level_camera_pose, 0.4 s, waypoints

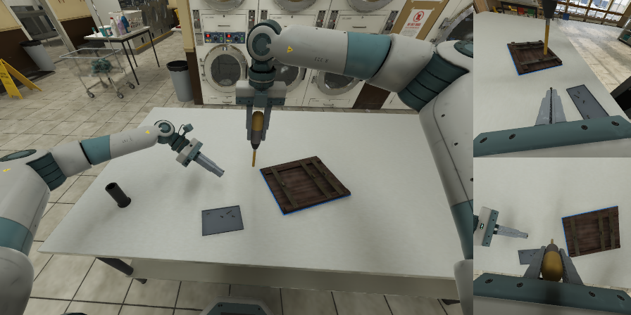R 63 340 451, 0 100 0, 100 0 -6, 35. L -66 523 450, 78 58 -26, -12 -26 -96, 2. Base. Camera 619, 0 70 72, 100 0 0
R516585363500600500600500494035 L484631363578558474488474404002 B500500500

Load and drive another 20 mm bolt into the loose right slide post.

R493577371500600501600500494025 L485627375592533478477498403000
